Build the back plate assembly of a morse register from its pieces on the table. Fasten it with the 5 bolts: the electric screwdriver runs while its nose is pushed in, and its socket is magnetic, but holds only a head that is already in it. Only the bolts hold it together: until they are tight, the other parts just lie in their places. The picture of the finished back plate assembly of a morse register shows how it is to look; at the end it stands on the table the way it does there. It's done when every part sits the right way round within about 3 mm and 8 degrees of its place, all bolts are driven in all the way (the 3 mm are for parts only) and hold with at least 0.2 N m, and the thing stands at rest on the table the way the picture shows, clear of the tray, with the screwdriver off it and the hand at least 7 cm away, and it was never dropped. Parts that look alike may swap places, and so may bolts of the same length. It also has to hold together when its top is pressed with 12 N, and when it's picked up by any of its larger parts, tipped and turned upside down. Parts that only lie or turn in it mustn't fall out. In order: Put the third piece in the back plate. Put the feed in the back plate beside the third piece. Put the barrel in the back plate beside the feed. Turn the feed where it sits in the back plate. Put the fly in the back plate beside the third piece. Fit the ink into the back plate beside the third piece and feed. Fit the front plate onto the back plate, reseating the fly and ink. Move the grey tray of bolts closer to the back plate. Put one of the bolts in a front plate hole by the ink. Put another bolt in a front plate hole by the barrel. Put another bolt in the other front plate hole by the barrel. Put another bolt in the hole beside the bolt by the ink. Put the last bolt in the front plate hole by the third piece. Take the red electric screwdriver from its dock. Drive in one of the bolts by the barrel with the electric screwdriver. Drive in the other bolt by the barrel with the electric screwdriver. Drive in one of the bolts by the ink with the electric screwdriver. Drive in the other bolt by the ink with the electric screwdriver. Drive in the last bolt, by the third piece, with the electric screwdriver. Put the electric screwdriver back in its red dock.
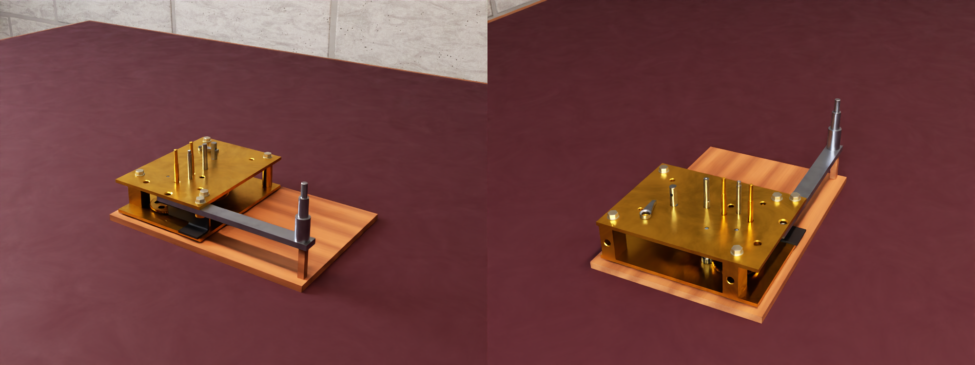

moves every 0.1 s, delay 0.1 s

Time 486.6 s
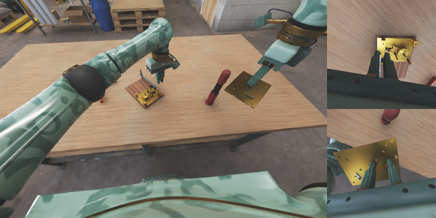C557 R570565317499600501574500568025e624522271 L491601355497600499418497443010e446551301

L484497505500458499500
L484497505500458499500
L484498504500458499500
L485498504500461499500
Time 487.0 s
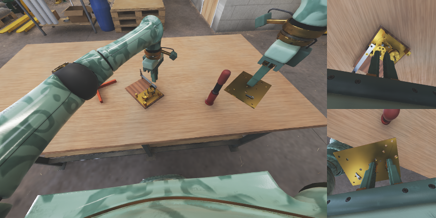C557 R570565317499600501574500568025e624522271 L484600358499600498466498406010e441550301

L487498503500466499500
L490498502500474499500
L493499502500482500500
L497499501499490500500
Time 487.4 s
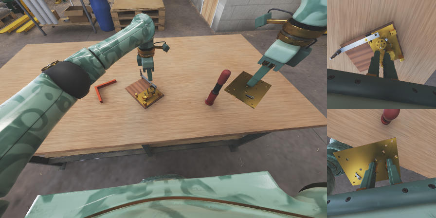C557 R570565317499600501574500568025e624522271 L479599359502600498515498401010e436549302

hold
L500499499
hold
hold
hold
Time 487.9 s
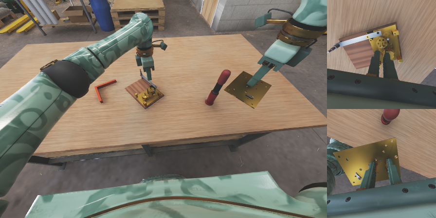C557 R570565317500600501574500568025e624522271 L478599360502600498524497403010e436549302

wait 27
L500500499
L500502499
L499506499
L499510499
L499513499
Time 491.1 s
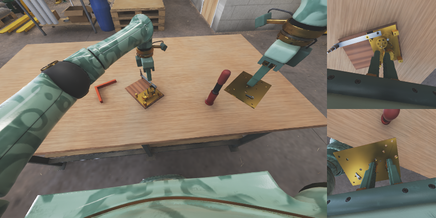C557 R570565317500600501574500568025e624522271 L478601360502600498524497403010e436550302

L500514498
L501514498
L500515499
L500514499
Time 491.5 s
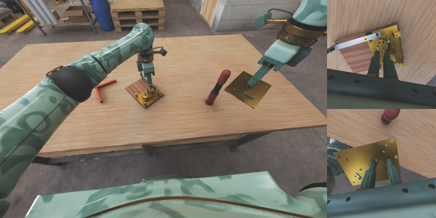C557 R570565317500600501574500568025e624522271 L478607359502600498524497403010e436553301

L500511499
L500509499
L500507499
L500505499
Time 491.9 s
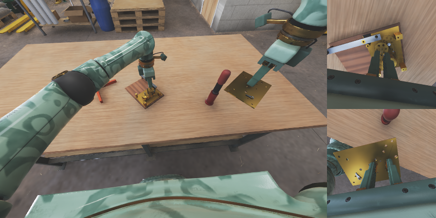C557 R570565317500600501574500568025e624522271 L478612359502600498524497403010e437555300

L500504499
hold
L500501500
hold
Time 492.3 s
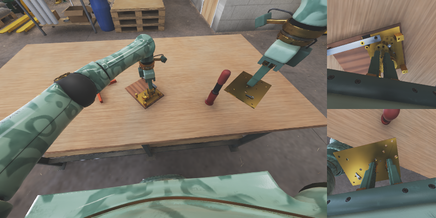C557 R570565317500600501574500568025e624522271 L478614359502600498524497403010e437556300

L500500499
hold
hold
hold
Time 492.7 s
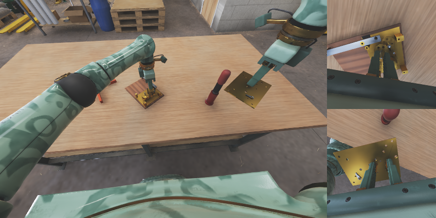C557 R570565317500600501574500568025e624522271 L478614359502600498524497403010e437557300

hold
L500499500500500500497
hold
L500499499
L499499499500500500497
hold
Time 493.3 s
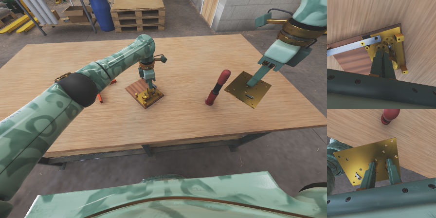C557 R570565317500600501574500568025e624522271 L478614359502600498524497403004e437557300

hold
hold
L500500499
L500500499500500500508
hold
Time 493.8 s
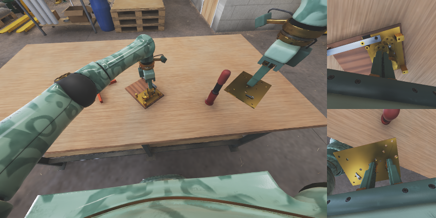C557 R570565317500600501574500568025e624522271 L478614359502600498524497403003e437557300

hold
L500500499500500500508
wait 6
L500500500500500500490
hold
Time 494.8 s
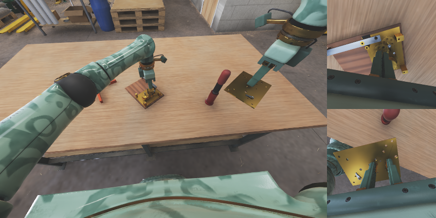C557 R570565317500600501574500568025e624522271 L478614359502600498524497403003e437557300

hold
hold
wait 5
L499499499
hold
